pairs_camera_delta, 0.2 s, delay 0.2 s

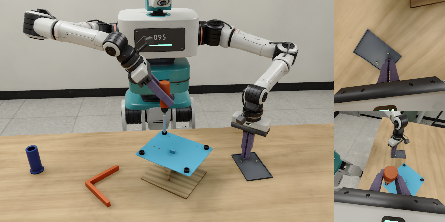R 7 -41 1056, 64 64 43, 9 49 -87, 37. L 301 168 1175, 0 87 49, -84 -27 47, 4. Base. Camera 1503, 0 -87 -50

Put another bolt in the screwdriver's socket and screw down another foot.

R: position x=-2 y=+0 z=+3 rotation rx=+0.0 ry=+0.0 rz=-0.1 grip=-9 | L: position x=+0 y=+1 z=+1 rotation rx=+0.3 ry=+0.1 rz=-0.1 grip=-3 | base forward=+0 left=+0 turn_left=+0.0
